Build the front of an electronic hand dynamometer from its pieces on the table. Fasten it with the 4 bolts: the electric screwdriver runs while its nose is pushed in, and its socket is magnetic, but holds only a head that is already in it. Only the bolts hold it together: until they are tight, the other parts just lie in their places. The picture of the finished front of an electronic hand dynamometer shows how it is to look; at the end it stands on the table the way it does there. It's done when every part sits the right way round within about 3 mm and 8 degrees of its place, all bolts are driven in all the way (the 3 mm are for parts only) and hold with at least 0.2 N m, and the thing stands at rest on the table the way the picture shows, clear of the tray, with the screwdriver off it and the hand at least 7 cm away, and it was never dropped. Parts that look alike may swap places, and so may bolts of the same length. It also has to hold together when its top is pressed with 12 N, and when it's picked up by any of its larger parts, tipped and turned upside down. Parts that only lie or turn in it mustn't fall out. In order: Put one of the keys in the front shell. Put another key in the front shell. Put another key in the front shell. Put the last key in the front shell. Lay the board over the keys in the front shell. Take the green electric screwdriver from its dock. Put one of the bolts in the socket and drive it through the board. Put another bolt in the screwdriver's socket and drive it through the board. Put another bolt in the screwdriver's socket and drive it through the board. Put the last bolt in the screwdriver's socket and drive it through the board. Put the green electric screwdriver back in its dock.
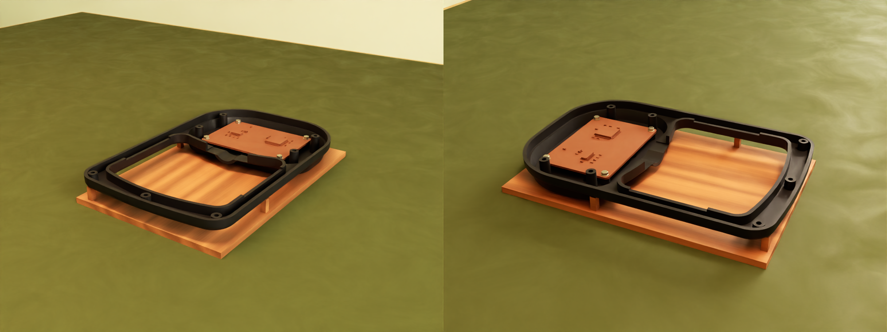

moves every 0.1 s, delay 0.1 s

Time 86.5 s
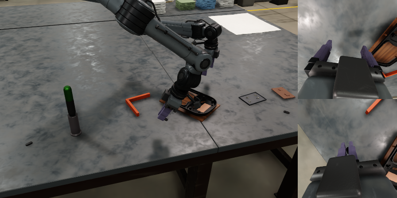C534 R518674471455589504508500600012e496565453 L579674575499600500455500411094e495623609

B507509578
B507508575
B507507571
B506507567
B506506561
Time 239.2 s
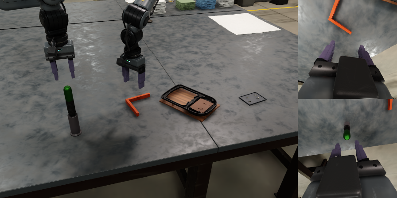C534 R421628464500600500596500526046e364529431 L483653498501600499576499435076e515551556

R499537505
R499537503
R500534501
R500531501
R500525501
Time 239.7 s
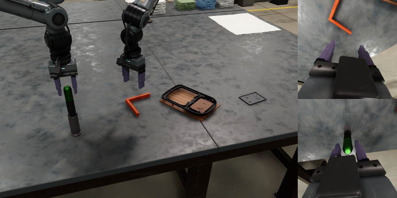C534 R421647466500600500596500527046e368542432 L483653498501600499576499435076e515551556

R501517500
R500512500
R500509500e502502502
R500506500 Le500501500
R501505499
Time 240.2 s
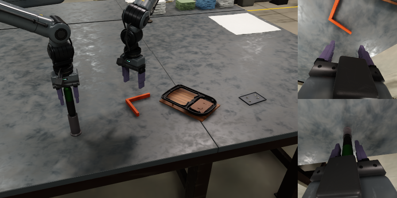C534 R421655466500600500596500527046e369546434 L483653498501600499576499435076e514551556

R500504500
R501502500
R500504499
R499504500
hold
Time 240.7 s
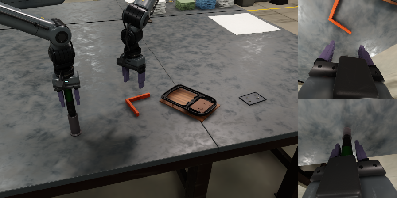C534 R421657466500600500596500526046e369547434 L483653498501600499576499435076e515551556

R500502500
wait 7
R499501501
R499500501
hold
hold
hold
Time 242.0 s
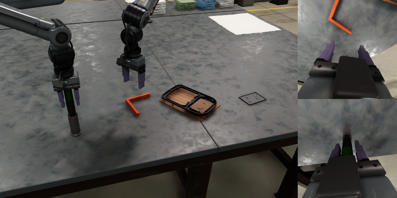C534 R421657466500600500596500526046e369547434 L483653498501600499576499435076e515551556

R500500500500500500460
R500500500500500500460
R500500500500500500460
hold
hold
R500500500500500500466
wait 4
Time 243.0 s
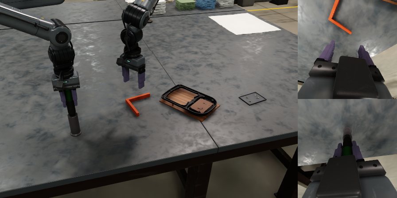C534 R421657466499600500596501526031e369547434 L483653498501600499576499435076e515551556

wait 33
R501495500
R501489500
R501478500e498483498
R500468500
R501459499
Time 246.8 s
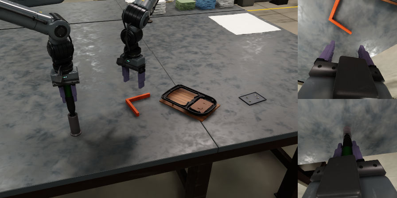C534 R421648466500600500596500526031e368541433 L483653498501600499576499435076e514550556

R500456499
R500452498
R500453497500501500500e491469499
R497464489500506500500
R492478480500512500500
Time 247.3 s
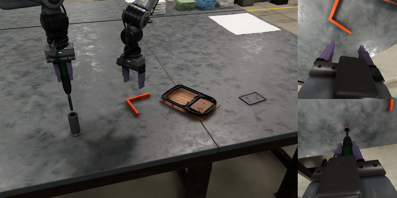C534 R421625464500600500597500523031e362526431 L483653499501600499576499435076e515551556

R489490473500516500500
R489496470500518500500
R489499470500518500500
R489500470500518500500
R488500469500518501500
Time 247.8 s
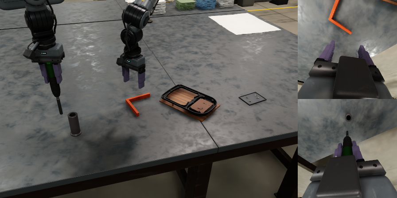C534 R414622448500600500599500490031e350526426 L483653498501600499576499435076e515551556

R488499469500518501500e483494496
R488499470499517500500e484488498
R488499470499517500500
R487500473500518500500e483499496
R486501476500518500500
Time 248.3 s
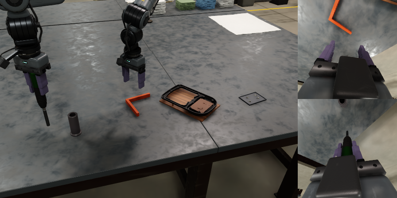C534 R407623432500600500590500457031e340524424 L483653498501600499576499435076e515551556

R483501479500518500500
R480503483500518500500
R476505488499518500500
R474507493500518500500
R472508497500518500500
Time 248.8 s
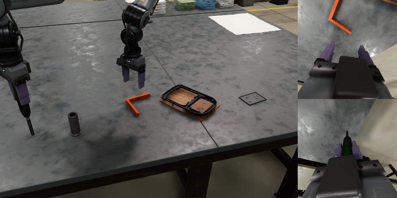C534 R395625424500600500570500429031e328527422 L483653498501600499576499435076e515551556

R470508499500518500500e473505499
R470509501500517500500
R470509501500517500500
R469509501500518500500
R469509501501518500500
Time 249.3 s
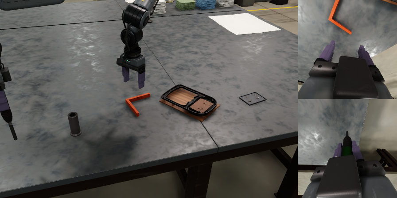C534 R379631425500600499542499409031e312531422 L483653498501600499576499435076e515551556

R469510501501518501500
R469510501500518501500e473505505
R470510502500517500500
R471510503500517500500
R477508503500514500500
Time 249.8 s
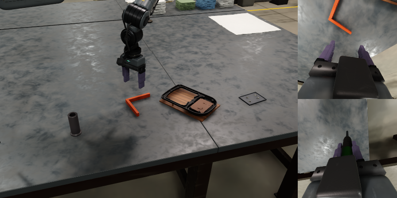C534 R362637426500600500509500400031e296536426 L483653498501600499576499435076e515551556

R484504502500509500500
R492502500500505500500
R497500500
hold
hold
hold
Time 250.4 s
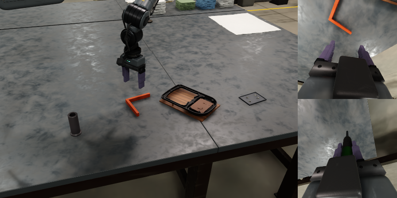C534 R357638427500600500500500400031e291537427 L483653498501600499576499435076e515551556

B501501501
B505504505
B511511512
B518518519
B525525526
B531530533
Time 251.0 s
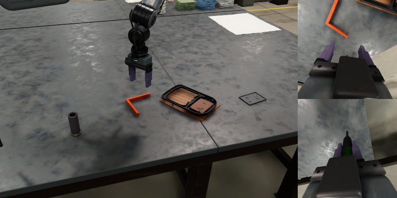C534 R374638424500600500506500400031e308537420 L495653502501600499580499440076e524551561

B536535539
B540540543
B543544546
B545546549
B547548551
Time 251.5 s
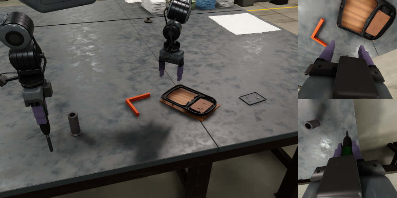C534 R425638418500600500522500403031e361537404 L532653516501600499589499454076e550551579

B547548551
B546547550
B544546549
B542543546
B539539542
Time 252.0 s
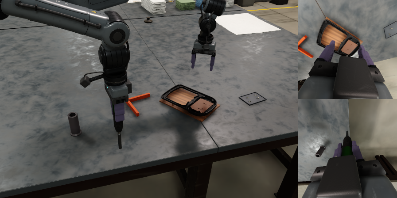C534 R484638424500600500540500409031e423537398 L570653540501600499596499472076e575551605

B534534537
B529529531
B523522524
B517516518
R498499498 B510509511
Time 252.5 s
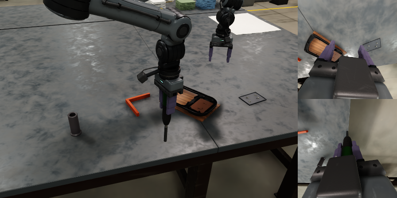C534 R517638432500600500550500414031e460537399 L590653557501600499598499482076e588551622

hold
hold
hold
hold
hold
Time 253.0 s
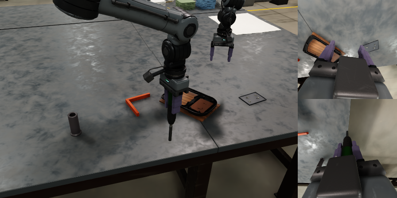C534 R518638432500600500551500414031e461537399 L590653558501600500599499483076e588551623

hold
hold
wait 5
L501500499500500500460
L506503497500498500460
L514507493500496500460
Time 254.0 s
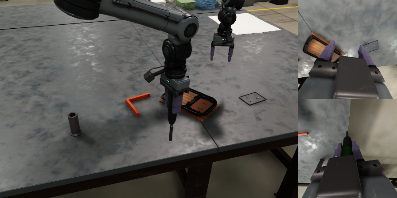C534 R518638432500600500551500414031e461537399 L591653557501600500599499483076e589551623

L525512487500492500500
L534516483500490500460
L538518481500489500460
L538519480500488500466
L537518480500488499500
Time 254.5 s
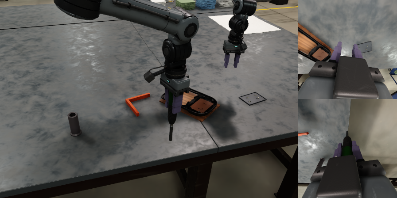C534 R518638432500600500551500414031e461537399 L607661549501600500600499501030e592556609

L535517481500488499500
L535517481500488500500
L534517481500489500500
L527512484499492499500
L517508490499495499500
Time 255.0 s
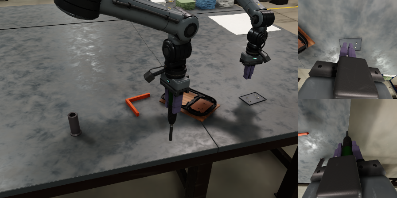C534 R518638432500600500551500414031e461537399 L626671538500600500597500522006e592563590

L509504497500497499500
L503501499
hold
hold
hold
hold
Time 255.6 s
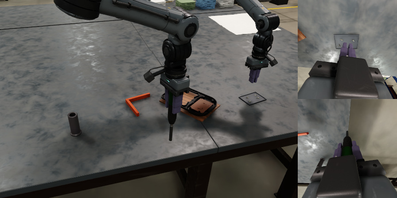C534 R518638432500600500551500414031e461537399 L629672537501600500597499526006e592564588

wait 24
L499503498500498500500
L498507495501495500500
L495513491501491501500
L491520487501486501500
L489523485502483501500
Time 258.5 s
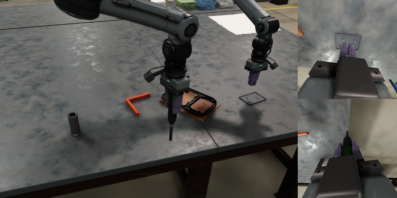C534 R518638432500600500551500414031e461537399 L627678533500600501592499539006e590569582

L489524484502482501500
L491521485502485501500
L493515490502489501500
L496508494501494500500
hold
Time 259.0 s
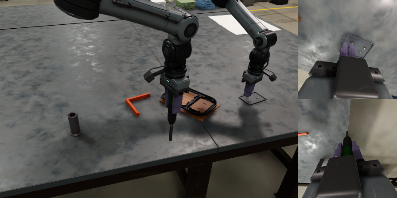C534 R518638432500600500551500414031e461537399 L622688527497600504580499560006e585576570

L500501500500499500500
hold
hold
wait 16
L501502499
L501505497
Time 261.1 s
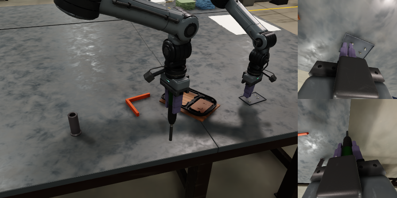C534 R518638432500600500551500414031e461537399 L622688527497600504579499561006e584577569

L501506497
L500505498
L500504499
L501504500
L501504499
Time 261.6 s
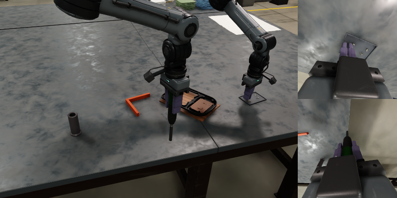C534 R518638432500600500551500414031e461537399 L622691526497600505579499561006e582579566

L501503497
L502502496
L503501496
L503501496
L504502498
